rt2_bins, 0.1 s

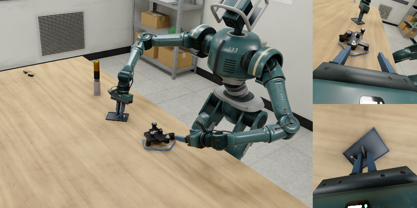R 532 -290 17, 20 8 -98, 37 -93 0, 14. L 463 141 98, 0 -93 -37, -100 0 0, 80. Base. Camera 1401 1041 948, -57 -67 -48, -78 62 6

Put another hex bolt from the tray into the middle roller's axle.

0 128 128 129 128 128 128 223 128 128 128 128 128 128 69 128 128 128
